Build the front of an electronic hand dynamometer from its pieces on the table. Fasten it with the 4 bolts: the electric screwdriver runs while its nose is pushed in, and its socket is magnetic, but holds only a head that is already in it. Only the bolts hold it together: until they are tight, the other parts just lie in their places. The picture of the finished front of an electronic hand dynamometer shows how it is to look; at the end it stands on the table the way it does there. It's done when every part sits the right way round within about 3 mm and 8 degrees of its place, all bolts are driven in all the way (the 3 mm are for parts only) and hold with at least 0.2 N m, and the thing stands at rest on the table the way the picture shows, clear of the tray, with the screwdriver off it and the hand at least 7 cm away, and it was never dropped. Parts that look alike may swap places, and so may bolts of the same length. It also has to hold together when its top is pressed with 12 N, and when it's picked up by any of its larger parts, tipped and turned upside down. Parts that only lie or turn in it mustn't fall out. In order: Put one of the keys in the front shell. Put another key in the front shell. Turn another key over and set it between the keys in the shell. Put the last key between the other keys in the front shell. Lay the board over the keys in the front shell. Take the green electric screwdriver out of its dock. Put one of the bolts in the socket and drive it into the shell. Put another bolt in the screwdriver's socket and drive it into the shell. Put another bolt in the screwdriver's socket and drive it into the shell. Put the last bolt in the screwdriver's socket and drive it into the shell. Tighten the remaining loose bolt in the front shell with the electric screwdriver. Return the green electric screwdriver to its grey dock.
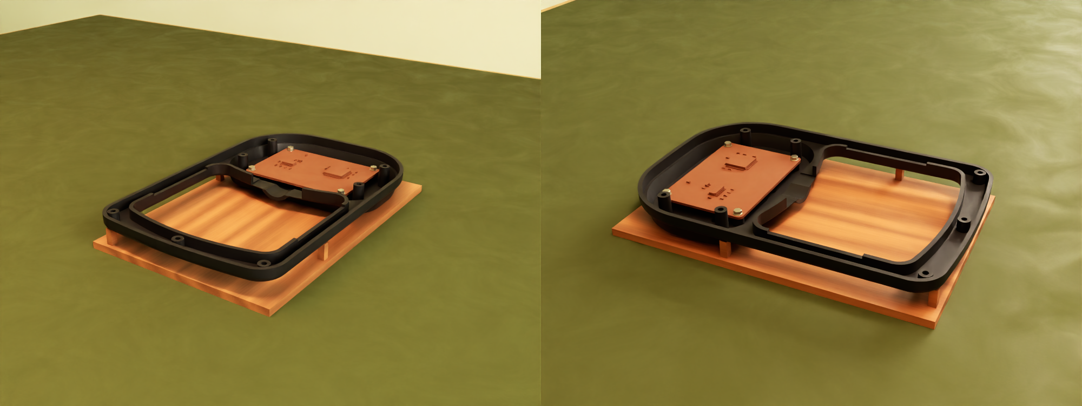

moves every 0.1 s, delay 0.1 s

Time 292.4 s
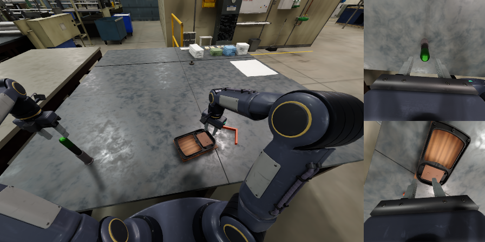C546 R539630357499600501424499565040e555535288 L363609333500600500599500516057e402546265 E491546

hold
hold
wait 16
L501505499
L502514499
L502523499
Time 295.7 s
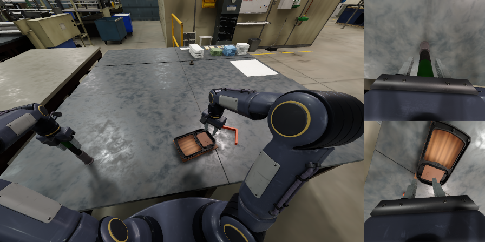C546 R539630357499600501424499565040e555535288 L363632333500600500599500516057e399549267 E491546

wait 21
L501498499
L501498499500500500460
L502498499500500500460
L501499499500501500460
hold
hold
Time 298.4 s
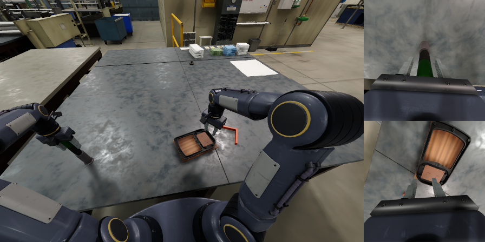C546 R539630357499600501424499565040e555535288 L363632333500600500599500516054e399549267 E491546

L501499500500499500460
L501499500500499500468
hold
hold
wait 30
L500491499
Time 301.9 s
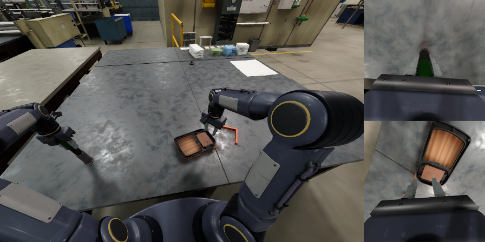C546 R539630357499600501424499565040e555535289 L363632333501600500599499516030e399549267 E491546

L500480500
L501466499
L502454498
L502449499
L502449501
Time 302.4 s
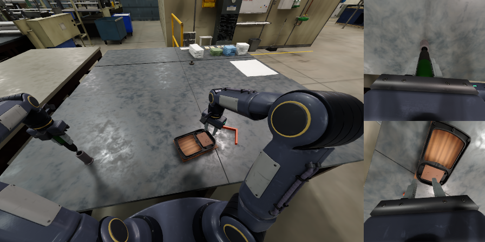C546 R539630357500600501424499565040e555535288 L363619332501600500599499516030e402547265 E491546

L513457502
L531470500
L545485499
L552496500
L552505501
